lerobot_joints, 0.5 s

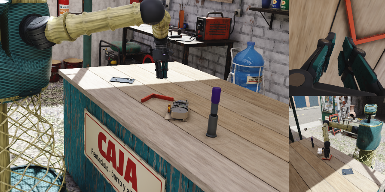R joints 117 52 51 107 -85 -78 -35, 718 -349 118, -2 -17 -99, -99 11 0, 17. Torso joints 582. Base. Camera -681 -1879 643, 61 73 -30, 78 -63 6
{"j1.pos": 116.9, "j2.pos": 52.2, "j3.pos": 51.4, "j4.pos": 106.7, "j5.pos": -84.7, "j6.pos": -77.9, "j7.pos": -34.7, "grip.pos": 15, "t1.pos": 582.4, "forward.pos": 0.0, "left.pos": 0.0, "turn_left.pos": 0.0}

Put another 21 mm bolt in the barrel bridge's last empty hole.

{"j1.pos": 115.4, "j2.pos": 51.9, "j3.pos": 54.3, "j4.pos": 109.2, "j5.pos": -82.7, "j6.pos": -72.9, "j7.pos": -52.6, "grip.pos": 15, "t1.pos": 582.4, "forward.pos": 0.1, "left.pos": 0.0, "turn_left.pos": 0.0}
